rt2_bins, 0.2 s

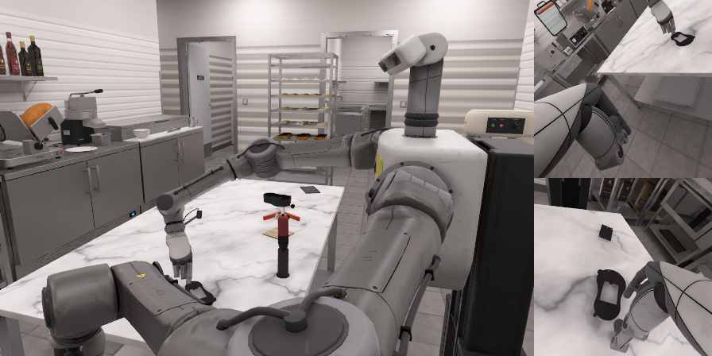R 697 -138 820, 4 -18 -98, -57 80 -17, 25, tips 15 22 122, 17 80 124, 7 47 80, -11 44 72. L 563 421 955, 0 0 -100, -82 57 0, 0, tips 22 -47 87, 19 -51 134, 7 -47 80, -11 -43 71. Base. Camera 133 826 1424, 28 -93 -24, -96 -29 0

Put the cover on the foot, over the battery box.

0 125 125 117 128 128 126 193 128 128 128 128 128 128 128 128 128 128 128 128 128 128 128 128 128 128 255 128 128 128 128 128 128 128 128 128 128 128 128 128 128 128
